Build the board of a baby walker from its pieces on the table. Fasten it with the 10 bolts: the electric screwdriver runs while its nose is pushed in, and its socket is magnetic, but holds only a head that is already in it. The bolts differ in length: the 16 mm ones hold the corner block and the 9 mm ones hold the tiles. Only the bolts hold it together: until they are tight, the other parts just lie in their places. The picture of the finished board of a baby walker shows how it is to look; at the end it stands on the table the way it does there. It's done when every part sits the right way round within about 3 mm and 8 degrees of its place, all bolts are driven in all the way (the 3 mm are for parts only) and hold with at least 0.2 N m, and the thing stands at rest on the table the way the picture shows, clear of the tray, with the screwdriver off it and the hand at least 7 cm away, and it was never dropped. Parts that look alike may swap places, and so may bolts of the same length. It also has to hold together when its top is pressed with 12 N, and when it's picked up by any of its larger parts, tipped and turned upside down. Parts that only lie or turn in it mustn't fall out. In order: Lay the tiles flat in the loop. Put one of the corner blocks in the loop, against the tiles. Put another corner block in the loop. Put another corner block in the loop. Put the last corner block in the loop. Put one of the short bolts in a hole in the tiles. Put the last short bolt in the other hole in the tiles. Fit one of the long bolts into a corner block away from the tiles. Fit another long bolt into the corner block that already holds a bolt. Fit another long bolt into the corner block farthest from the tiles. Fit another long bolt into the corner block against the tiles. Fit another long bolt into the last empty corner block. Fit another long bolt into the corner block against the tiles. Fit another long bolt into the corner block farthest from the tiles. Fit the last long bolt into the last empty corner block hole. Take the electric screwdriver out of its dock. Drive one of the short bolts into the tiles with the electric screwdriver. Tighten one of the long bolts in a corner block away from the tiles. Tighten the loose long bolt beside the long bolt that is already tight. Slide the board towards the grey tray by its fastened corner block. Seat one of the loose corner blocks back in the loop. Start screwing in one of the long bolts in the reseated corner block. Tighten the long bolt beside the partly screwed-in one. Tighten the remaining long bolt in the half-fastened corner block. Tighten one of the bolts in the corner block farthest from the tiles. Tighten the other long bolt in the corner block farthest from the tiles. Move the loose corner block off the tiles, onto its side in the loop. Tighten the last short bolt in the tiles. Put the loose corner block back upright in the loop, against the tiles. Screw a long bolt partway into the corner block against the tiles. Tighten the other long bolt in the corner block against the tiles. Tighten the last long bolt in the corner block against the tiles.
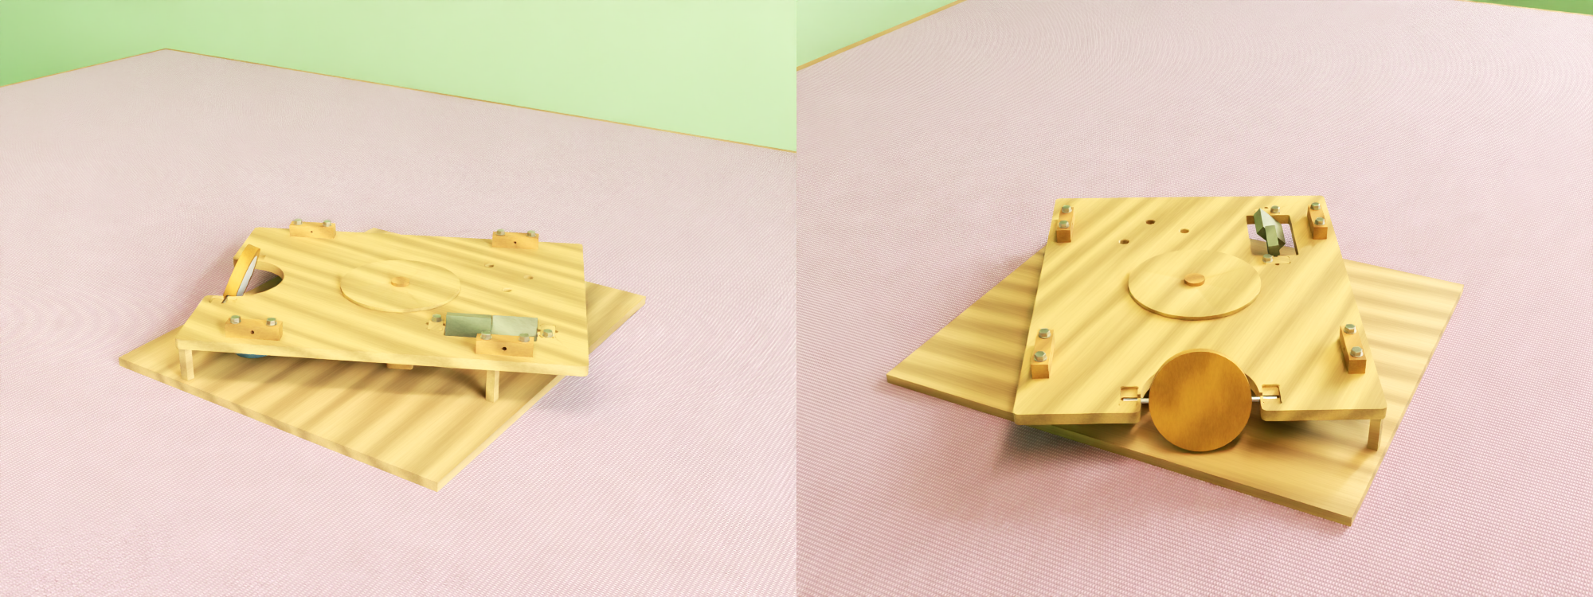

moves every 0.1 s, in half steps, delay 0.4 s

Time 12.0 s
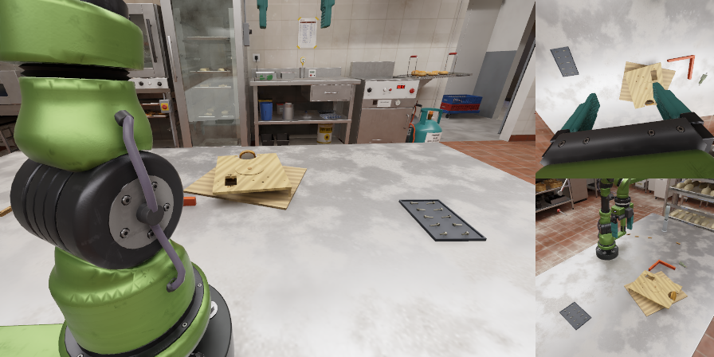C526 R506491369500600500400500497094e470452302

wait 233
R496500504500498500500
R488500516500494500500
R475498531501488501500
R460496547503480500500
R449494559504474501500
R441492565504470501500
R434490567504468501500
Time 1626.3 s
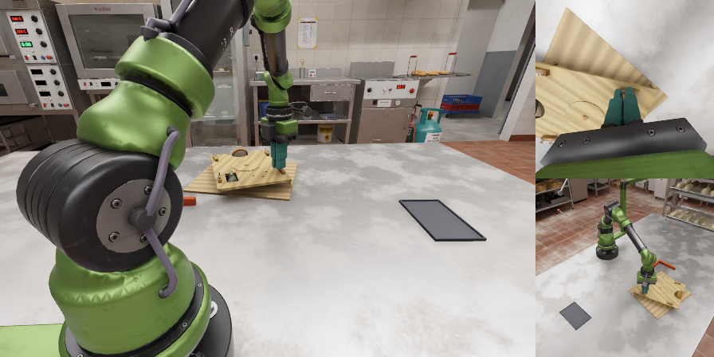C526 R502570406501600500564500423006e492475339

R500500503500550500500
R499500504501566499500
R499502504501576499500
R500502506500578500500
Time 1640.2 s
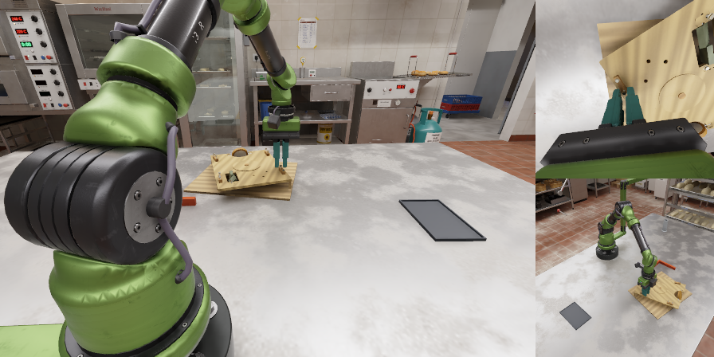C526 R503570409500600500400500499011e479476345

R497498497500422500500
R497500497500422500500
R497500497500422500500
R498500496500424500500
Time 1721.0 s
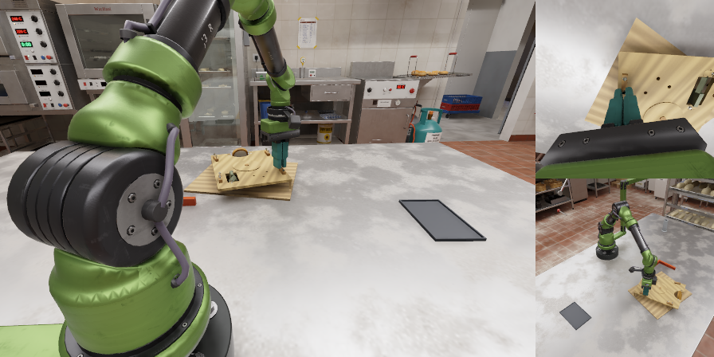C526 R503571409500600500410500457006e483476344

R503498500500578500500
R503498500500578500500
R501498499500578500500
R501500499500578500500
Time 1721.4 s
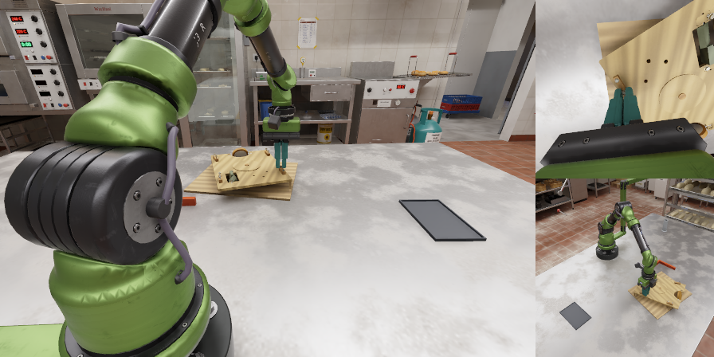C526 R504571409500600500401500513006e479476345

R501500499500576500500
R501500496500576500500
R500500497501578499500
R498500496500578500500
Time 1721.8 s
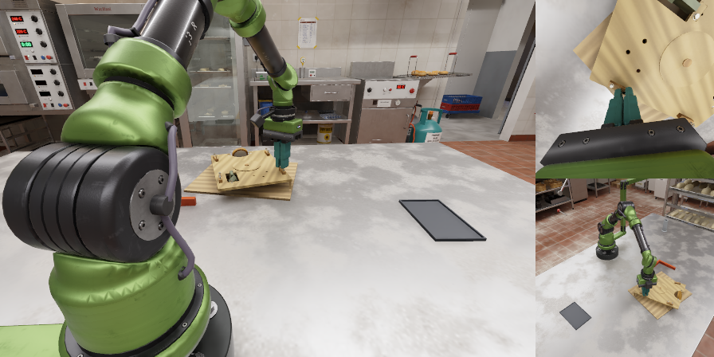C526 R504571409500600500424500565006e475477346

R498500496500572500500
R497500497500558500500
R499500499501540501505
R499500499501520501500
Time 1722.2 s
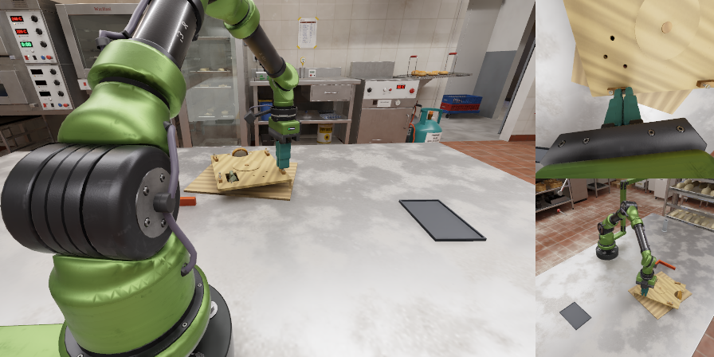C526 R505571408501600500471500596006e471477348

R499500499500506500500
hold
hold
hold
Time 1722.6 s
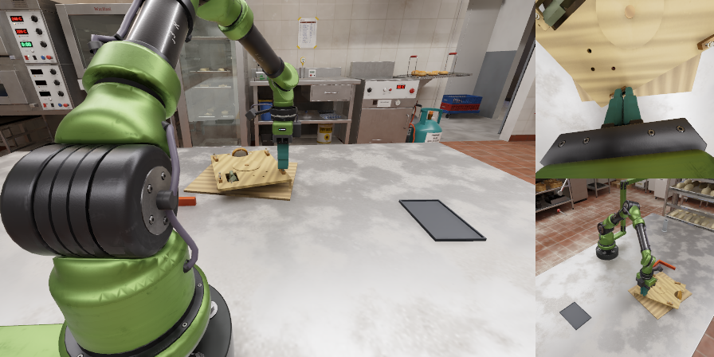C526 R505571407501600500511500599006e468478348

R501500501500494500500
R501500501500480500500
R500500503500464500500
R500498503500444500500
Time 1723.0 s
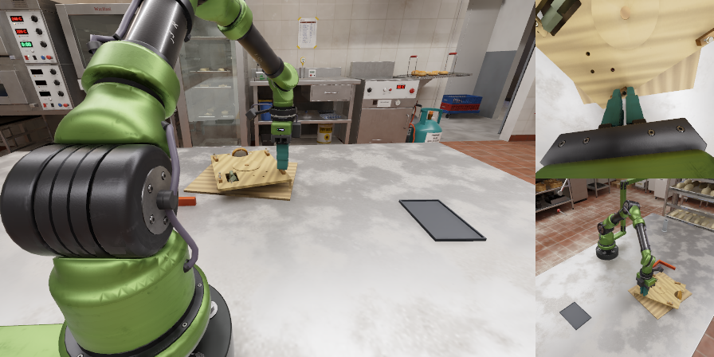C526 R505571407501600500517500599011e468478348

R499500504500430500500
R499500504500422500500
R499500504500422500500
R499500504500422500500
